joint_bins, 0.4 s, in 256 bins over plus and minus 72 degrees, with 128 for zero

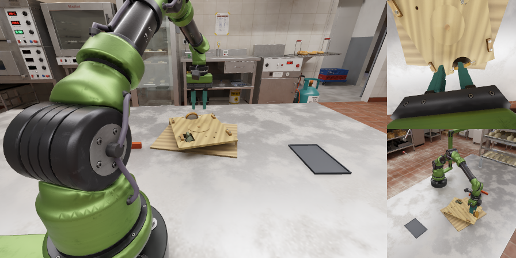R joints 17 47 0 65 -22 80 -41, 517 -164 92, 0 0 -100, -1 100 0, 32. Camera -174 -122 314, 90 -2 -43, -3 -100 -1

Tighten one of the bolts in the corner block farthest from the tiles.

137 140 130 111 124 134 102 87
